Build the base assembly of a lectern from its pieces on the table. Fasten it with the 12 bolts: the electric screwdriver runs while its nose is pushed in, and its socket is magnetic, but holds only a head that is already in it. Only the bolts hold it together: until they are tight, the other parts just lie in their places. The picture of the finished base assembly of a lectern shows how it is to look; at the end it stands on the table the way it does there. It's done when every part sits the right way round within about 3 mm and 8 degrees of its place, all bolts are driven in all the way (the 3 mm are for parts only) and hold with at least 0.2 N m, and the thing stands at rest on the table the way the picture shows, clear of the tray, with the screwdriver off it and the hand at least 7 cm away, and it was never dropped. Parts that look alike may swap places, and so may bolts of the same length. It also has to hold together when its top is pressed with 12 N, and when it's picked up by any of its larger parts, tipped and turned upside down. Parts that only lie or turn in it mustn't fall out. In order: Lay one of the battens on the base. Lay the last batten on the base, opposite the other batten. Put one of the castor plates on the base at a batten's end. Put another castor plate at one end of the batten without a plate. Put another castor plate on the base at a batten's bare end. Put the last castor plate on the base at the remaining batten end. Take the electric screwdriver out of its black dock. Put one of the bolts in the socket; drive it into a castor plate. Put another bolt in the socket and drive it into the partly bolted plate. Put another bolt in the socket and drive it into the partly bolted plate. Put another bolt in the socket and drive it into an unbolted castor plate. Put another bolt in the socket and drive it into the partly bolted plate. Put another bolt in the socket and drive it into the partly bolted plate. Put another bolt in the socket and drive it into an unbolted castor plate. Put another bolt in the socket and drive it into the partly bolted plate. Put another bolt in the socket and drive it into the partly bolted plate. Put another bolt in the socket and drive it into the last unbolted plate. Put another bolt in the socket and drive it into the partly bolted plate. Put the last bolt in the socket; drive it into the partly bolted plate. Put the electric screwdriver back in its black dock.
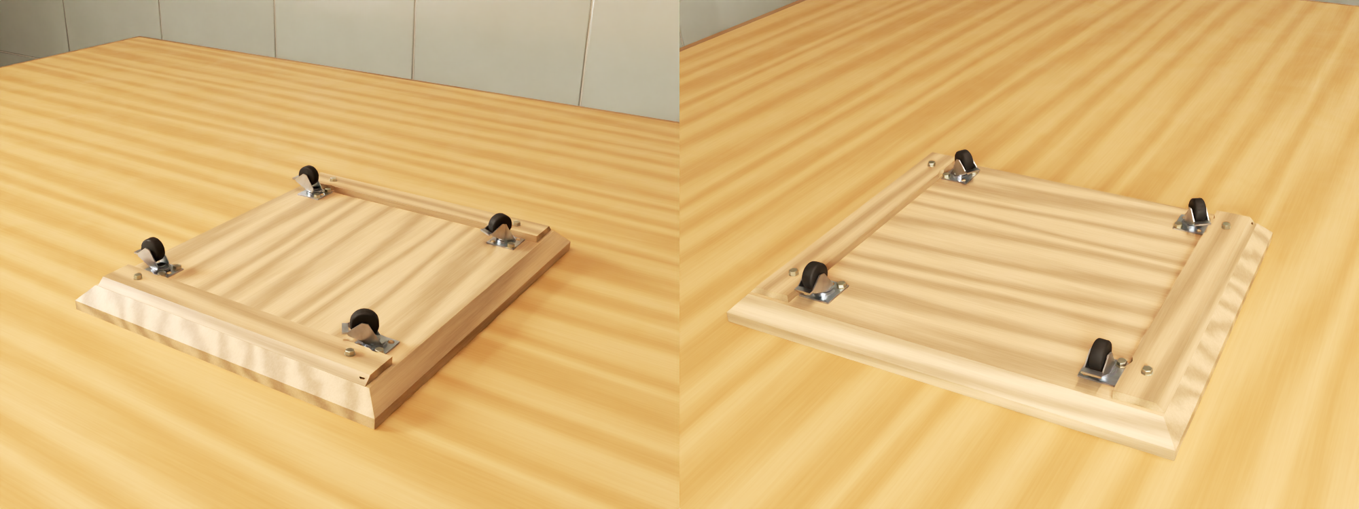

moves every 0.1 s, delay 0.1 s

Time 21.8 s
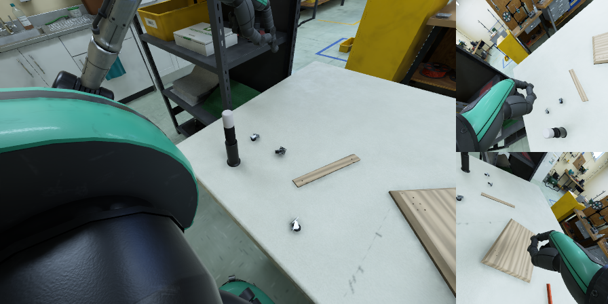C547 R620565242500600500509500600000t532578594i528606624m505541564r490538558l478537555e592558152 L505539351500600500423500436000t532422594i529394624m505460564r490463559l478463554e421545330 E550542

hold
hold
hold
hold
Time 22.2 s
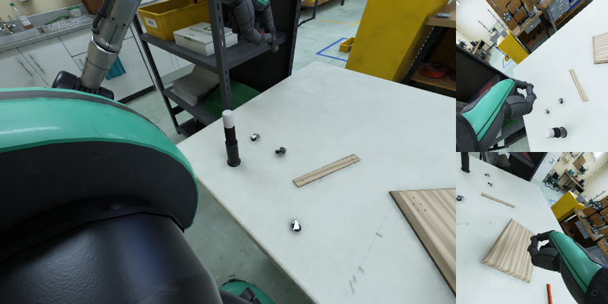C547 R620565242500600500509500600000t532578594i528606624m505541564r490538558l478537555e592558152 L505539351500600500423500436000t532422594i529394624m505460564r490463559l478463554e422545330 E550542

hold
hold
hold
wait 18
R499501503 L500496500
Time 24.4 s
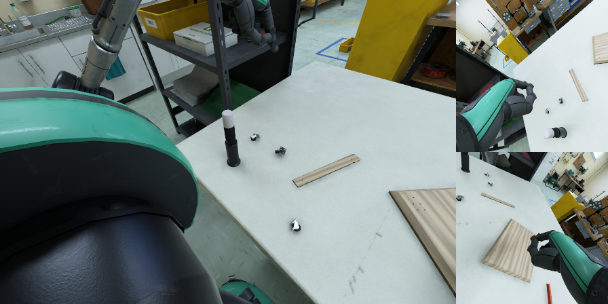C547 R620565242500600500509500600000t532578594i528606624m505541564r490538558l478537555e592558152 L505539351500600500423500436000t532422594i529394624m505460564r490463559l478463554e422545330 E550542

R497506510500501500500 L500486500500501500500
R495512518501502500500 L500473500500503499500
R492517527501503500500 L500460500501505498500
R490520534501504500500 L500454499501506498500
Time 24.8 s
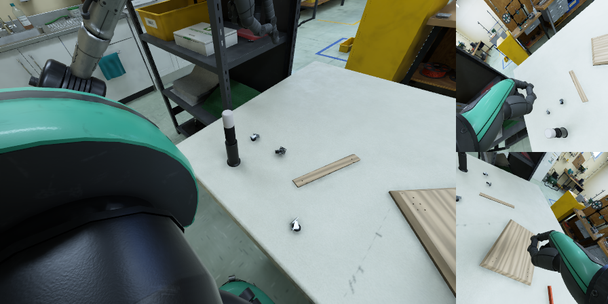C547 R618568248500600500511500599000t532578594i528606624m505541564r490538558l478537555e593561156 L505531351501600500421500438000t532422594i529394624m505460564r490463559l478463554e419532329 E550542

R489522537502504500500 L501459496501509497500
R489523537502503500500 L502478494501511496500
R489522536502503500500 L504513493501510496500
R490522536502504500500 L505540493501508497500
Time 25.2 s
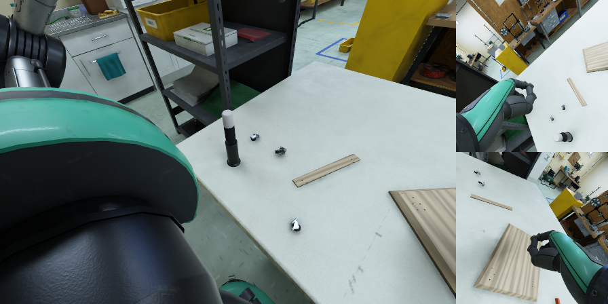C547 R614578264499600502516498599000t532578594i528606624m505541564r490538558l478537555e594568168 L506518350505600502414505449000t532422594i529394624m505460564r490463559l478463554e417527328 E550542

R490522536502504500500 L506550494501507498500e521575510
R489521536502504500500 L507550494501506499500
R488521535502504500500 L506549493501505499500
R488522535502504500500 L505549492500505499500
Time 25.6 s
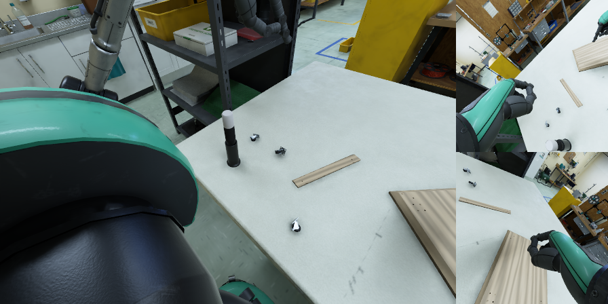C547 R609588279499600504522496598000t532578594i528606624m505541564r490538558l478537555e592574179 L509540346508600503409509458000t532422594i529394624m505460564r490463559l478463554e425557328 E550542

R489522535502504500500 L504550493500505499500
R490522536502504500500 L504551494501505499500
R490522536502504500500 L503552495501505499500
R489522536502504500500 L503552496501505499500
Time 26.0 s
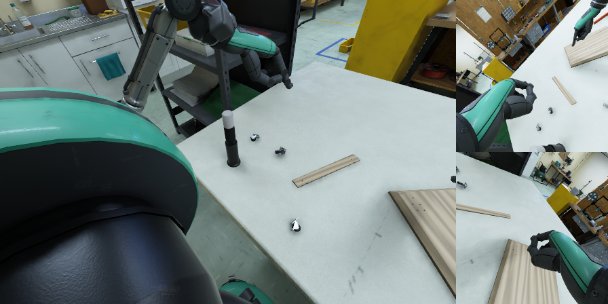C547 R605597295499600506527495596000t532578594i528606624m505541564r490538558l478537555e589578191 L511562344511599503407511465000t532422594i529394624m505460564r490463559l478463554e425577316 E550542

R489521536502504500500 L503551495501505498500
R490521536502504500500 L502551495501505498500
R490522536502504500500 L502550496501505499500
R490523536502504500500 L501550497501506499500
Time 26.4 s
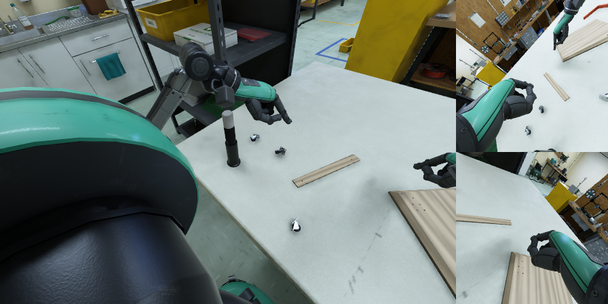C547 R600607311498600508533493594000t532578594i528606624m505541564r490538558l478537555e584581204 L512584342513599503405514473000t532422594i529394624m505460564r490463559l478463554e422587300 E550542

R489523535502504500500 L501550499501506498500
R489522535502504500500 L500551500500505498500
R488521535502504500500 L500550500501505498500
R488520532502504500500 L500546499501505499500
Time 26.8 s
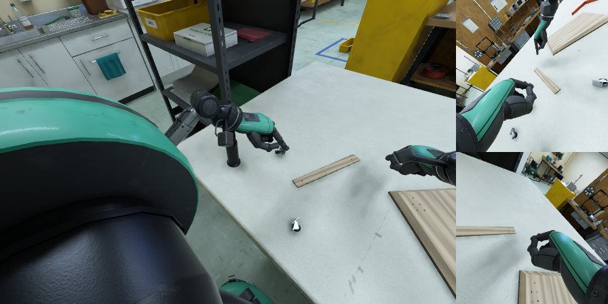C547 R596616327498599510538491592000t532578594i528606624m505541564r490538558l478537555e577581217 L513606342516599502403516481000t532422594i529394624m505460564r490463559l478463554e420591289 E550542

R491516524502503499500 L500536499501504499500
R495510516 L500523499
R499504507501501500500 L500510499
R500501501
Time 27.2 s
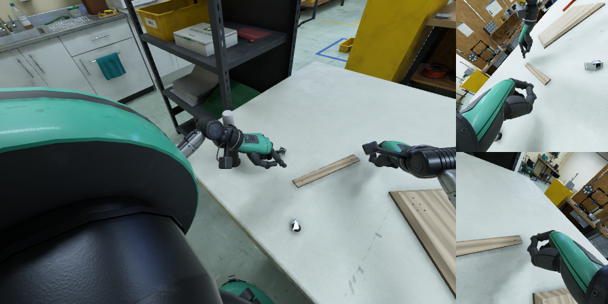C547 R592622336499599512541490591000t532578594i528606624m505541564r490538558l478537555e572580224 L513620341517599502403517486000t532422594i529394624m505460564r490463559l478463554e419592285 E550542

hold
hold
hold
hold
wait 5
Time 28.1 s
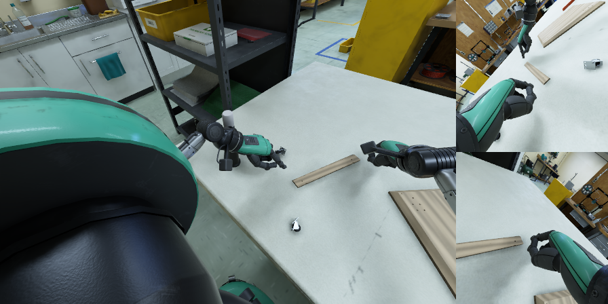C547 R592622336499599512541489591000t532578594i528606624m505541564r490538558l478537555e572580224 L513620341517598503403517485000t532422594i529394624m505460564r490463559l478463554e419592285 E550542

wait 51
R498499499500498500500 L504500501
R493499498501494499500 L513500503
R486499495501489499500 L525500506499499501500
R478499493501484499500 L537500509499498502500
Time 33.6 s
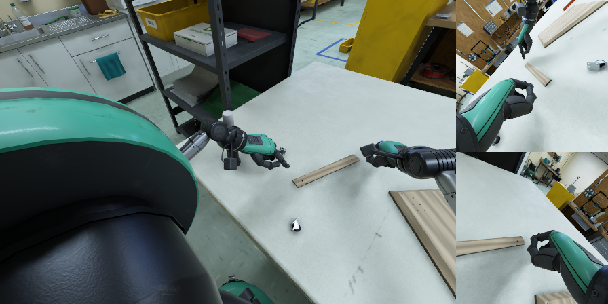C547 R589622335499599513533488594000t532578594i528606624m505541564r490538558l478537555e573581222 L519620343516599502403517485000t532422594i529394624m505460564r490463559l478463554e423593289 E550542

R474498491501480499500 L545499511499498503500e537510528
R472497491501478499500 L548499512500497503500
R472498490501478498500 L548499511500497502500
R471498490502478498500 L548498511500497502500
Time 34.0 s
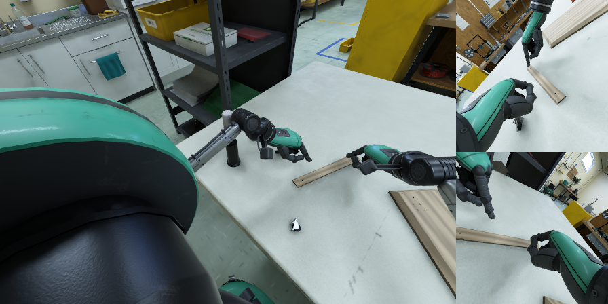C547 R577621331498599514502486599000t532578594i528606624m505541564r490538558l478537555e575583217 L538620348512599501402512481000t532422594i529394624m505460564r490463559l478463554e440596301 E550542

R471498490502478499500 L549497511499497502500
R471498491501478499500 L550498512499497502500
R472497491501479499500e505497499 L551499512500498502500
R473497491501479499500 L551499512500498501500
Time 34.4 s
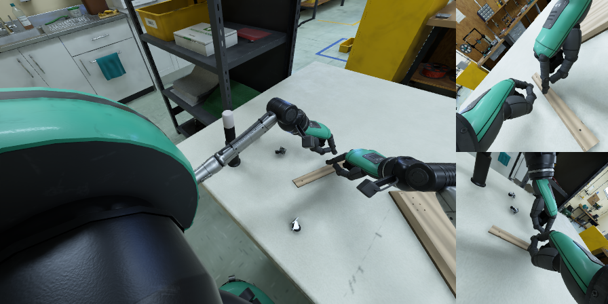C547 R564620327496599515470484594000t532578594i528606624m505541564r490538558l478537555e577583214 L559620353507600500403507477000t532422594i529394624m505460564r490463559l478463554e462595309 E550542

R475498492501480499500 L546499511500497501500
R479498494501484499500 L536500508500497501500
R485499495500489500500 L524500505
R493499498500494500500 L512499502
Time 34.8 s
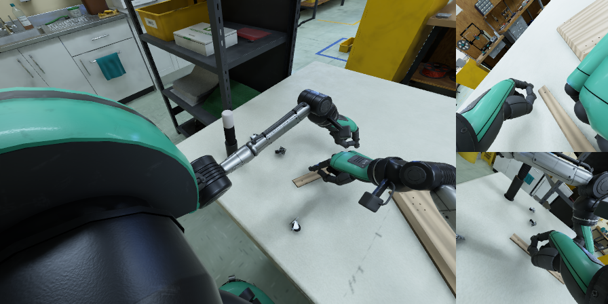C547 R555620325493599515449484584000t532578594i528606624m505541564r490538558l478537555e577582215 L575620357505600500404505474000t532422594i529394624m505460564r490463559l478463554e477590312 E550542

hold
L500500499500500500500
hold
hold
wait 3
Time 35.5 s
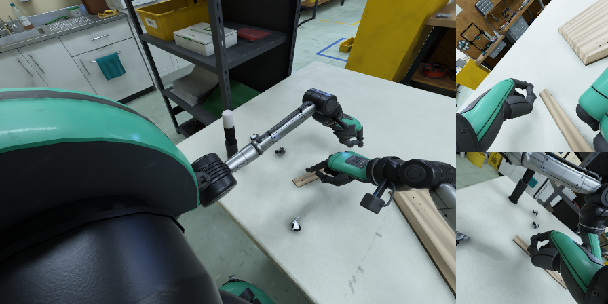C547 R555620325493599515447484583000t532578594i528606624m505541564r490538558l478537555e577582215 L576620357506600500404505474000t532422594i529394624m505460564r490463559l478463554e478590312 E550542

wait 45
R497501498500501499500 L500501501500502500500
R493503496501503498500 L501504501500505499500
R489505492502505497500 L502507502499509499500
R484507489503506496500 L502510503498513499500
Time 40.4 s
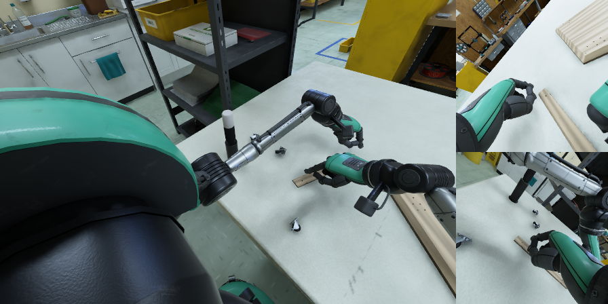C547 R552621323497599517450484585000t532578594i528606624m505541564r490538558l478537555e576584212 L577622357506600499402506481000t532422594i529394624m505460564r490463559l478463554e479589313 E550542

R482509487503507495500 L502511503499513499500
R481510487503507494500 L501511503499512499500
R481510487503507494500 L501509502499508499500
R481509488504507494500 L500506501499504499500
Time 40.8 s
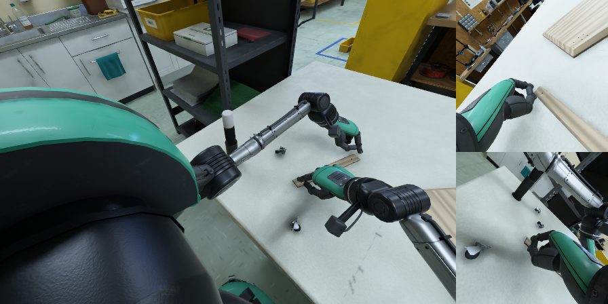C547 R545625318507598521458483589000t532578594i528606624m505541564r490538558l478537555e573590205 L577626358507600496400507498000t532422594i529394624m505460564r490463559l478463554e482586315 E550542

R485509491503506495500 L500505500
R491509495502504497500 L499504499
R496508498 L499504499
R500508499 L500504500
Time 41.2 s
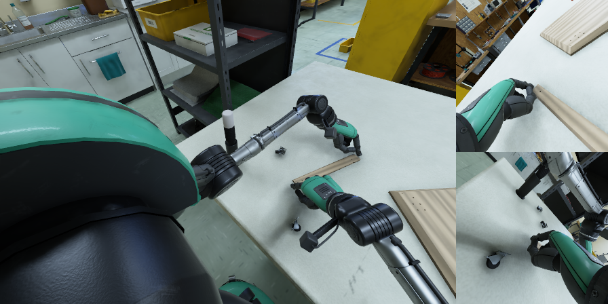C547 R541629315513596524463482591000t532578594i528606624m505541564r490538558l478537555e569594202 L577628358507600495400507499000t532422594i529394624m505460564r490463559l478463554e482586315 E550542

R501506500 L500503501i500496497
R501505500i501503497 L500503501i500496497
R501505500i501503497 Li500496496
Ri501502497 L500503500i500496496
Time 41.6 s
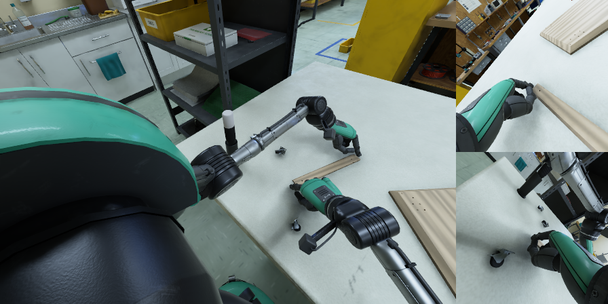C547 R541630315512596525463481591000t532578594i528610622m505541564r490538558l478537555e569594202 L577629359508600495400508500000t532422594i529392623m505460564r490463559l478463554e482586315 E550542

Ri501501498
Ri501500499 Li499497497
Ri501502499 Li499499498
Ri502503499 Li499500499
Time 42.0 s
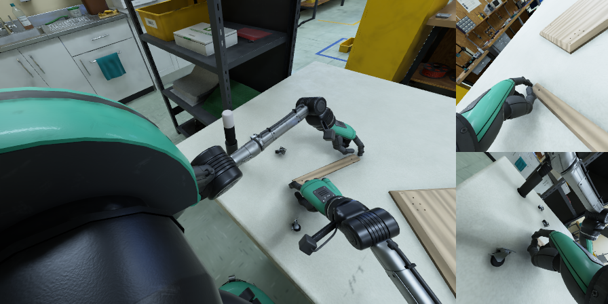C547 R541631315512596525463482591000t532578594i529611619m505541564r490538558l478537555e569594201 L577630358508600495400508499000t532422594i529389619m505460564r490463559l478463554e482587315 E550542

Li499502501
R500500501 Li500501502
R500499501i501501500 L498500500
R500499501i501500501 L497500499i500501502
R502498501 L497501498
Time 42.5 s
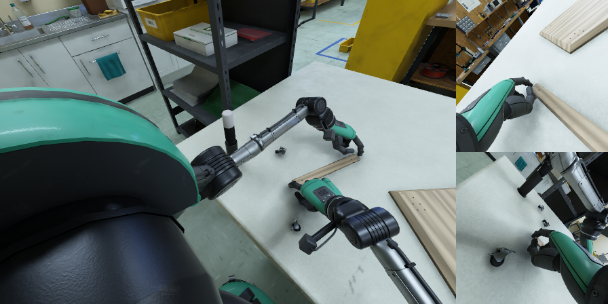C547 R541630315513596524463482591000t532578594i530613619m505541564r490538558l478537555e569594202 L577629358508600495400508499000t532422594i528389620m505460564r490463559l478463554e481587315 E550542

R503498502i500497502 L496501498i501502501
R504499502i499495502 L496501498i501502501
R504500502i498496502 L496501498i501503502
R504500501 L496500499
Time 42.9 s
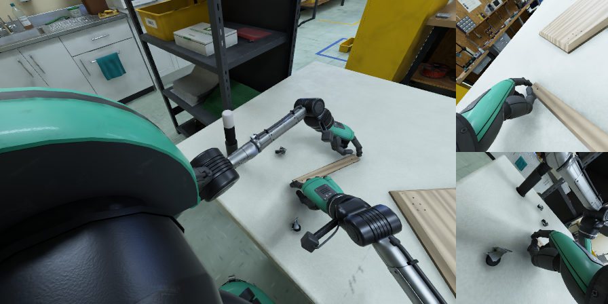C547 R543630316513596524463482591000t532578594i530610621m505541564r490538558l478537555e570593202 L575630357508600495400508499000t532422594i529387620m505460564r490463559l478463554e479588314 E550542

R504500501 L497500499i501505502
R503501501 L498501498i501503501
R502501501
Li501504502
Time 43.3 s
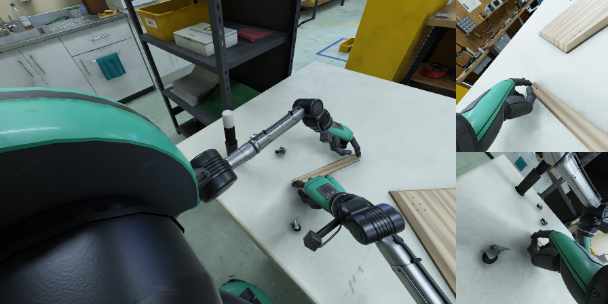C547 R544630317512596524463482591000t532578594i530610621m505541564r490538558l478537555e570593203 L574630357508600495400508499000t532422594i529387620m505460564r490463559l478463554e479588314 E550542

Ri498498500 L499501500i501505502
Ri497498500
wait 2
Ri497497501 L499500499500501502500i501506502
R502500500500501498500 L500498500498501506500
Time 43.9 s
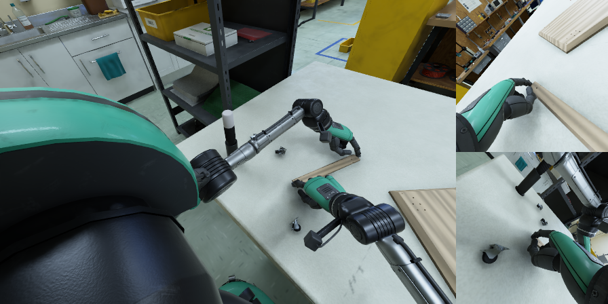C547 R544630317512596524462482591000t532578594i530610621m505541564r490538558l478537555e570593203 L574629357507600495400507499000t532422594i529387620m505460564r490463559l478463554e479588314 E550542

R502499500501501497500i496497502 L500495500496500511500i501507502
R501498500501501497500i496496502 L501493500495500513500i501509503
R501497500501501496500i496497501 L501491500495501513500i500510503
R501497500501501496500i496498501 L501490500496501512500i500511503
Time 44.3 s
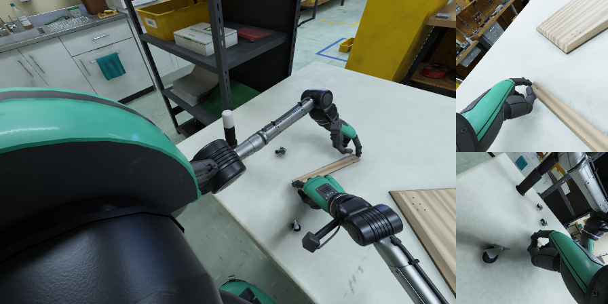C547 R543629317517595526461482591000t532578594i529608622m505541564r490538558l478537555e570593202 L574627357491599488400491499000t532422594i529387620m505460564r490463559l478463554e486582318 E550542

R501496500501501497500 L501490500496500510500i500511503
R502495501 L500492500i501510503
R502495501i496499500 L499494500499501502500i501510503
hold
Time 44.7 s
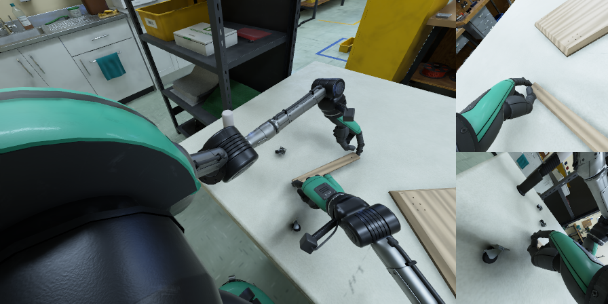C547 R543628317519595526461483590000t532578594i530609622m505541564r490538558l478537555e570593202 L574623357482597485402482499000t532422594i528390621m505460564r490463559l478463554e491577319 E550542

Ri495499500 L499499499500501501500
Ri495499500
Ri495499501 Li501510503
hold
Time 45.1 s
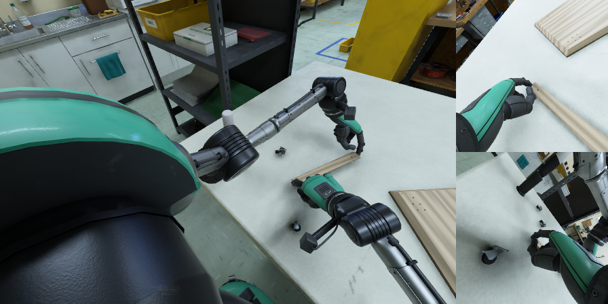C547 R543628317519595526461483590000t532578594i530610621m505541564r490538558l478537555e570593202 L574623357482597485402482499000t532422594i528391621m505460564r490463559l478463554e491577319 E550542

hold
Ri494498501
hold
hold
R504496500 L498497500
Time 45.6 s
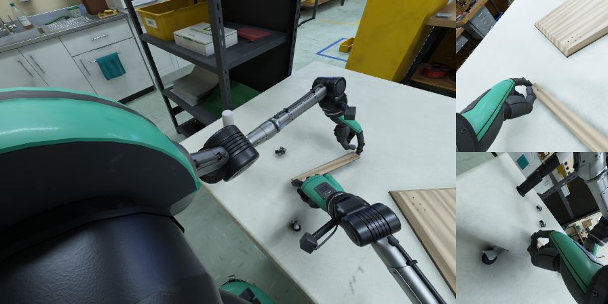C547 R543628317519595527460483590000t532578594i529610621m505541564r490538558l478537555e570593202 L575623357482597485402482499000t532422594i528391621m505460564r490463559l478463554e491577319 E550542

R506488497500500500500 L496488502500500500500
R510482490501498499500 L495482502500499500500i502509503
R517481478501497498500 L496483497500498501500
R524486467501495498500 L497487491500498501500
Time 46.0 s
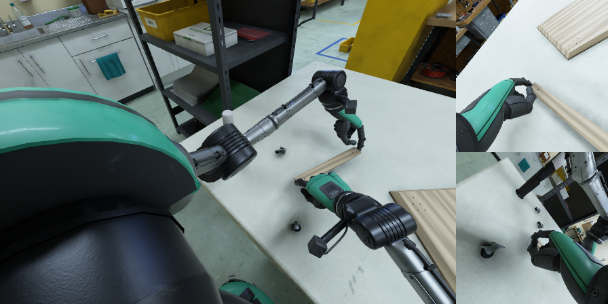C547 R546622311519594528456483588000t532578594i529610622m505541564r490538558l478537555e575591198 L574617357482597485402482497000t532422594i529390621m505460564r490463559l478463554e490577320 E550542

R528493460501494499500i494499500 L498493486500498500500
R530498458501495499500 L499498482499497500500
R531500458502495499500i494499500 L498501479499497501500
R532500459502494499500 L497501477499498501500
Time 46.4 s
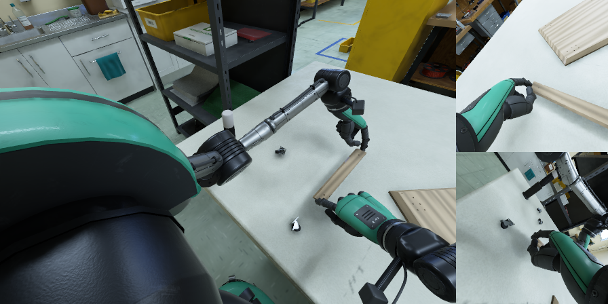C547 R557620294517593532447481582000t532578594i529609621m505541564r490538558l478537555e584584178 L573615351483597484402482491000t532422594i529390621m505460564r490463559l478463554e487581318 E550542

R534499458501494500500 L497500475498498501500
R536499457500494501500 L498500472497498502500i502509503
R538498457499495501500 L499500468496498502500
R538498459499495501500 L499501466496498501500
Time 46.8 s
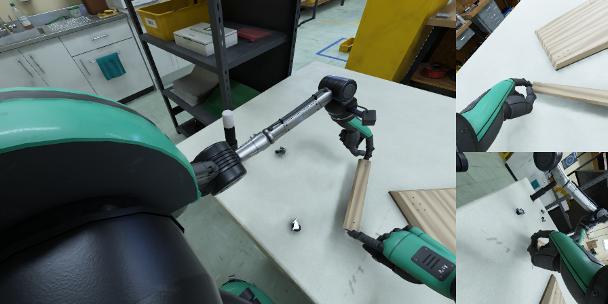C547 R571620275513593534438481576000t532578594i529607622m505541564r490538558l478537555e590569159 L572615340483597480403480486000t532422594i528392622m505460564r490463559l478463554e484586315 E550542

R536500462499496501500i494502499 L500502465496498501500i503507502
R531504468499497501500i494503499 L500505469496499501500i504506502
R522510478499498501500 L501511477496501501500
R513515488 L501516485
